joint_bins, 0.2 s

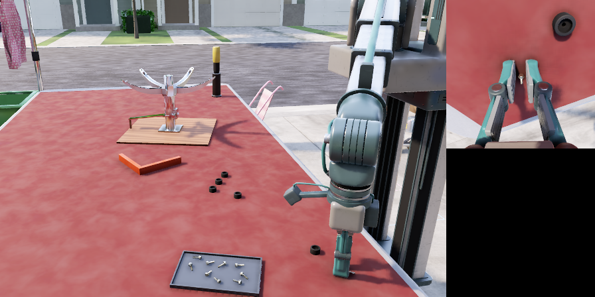R joints -57 77 164 166 1 -77 -92, 465 645 15, -1 1 -100, -51 -86 0, 12. Torso joints 694. Base. Camera 783 1169 456, -19 -91 -36, -98 20 0

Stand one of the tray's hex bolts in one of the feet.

128 128 128 128 128 128 128 1 128 128 128 128
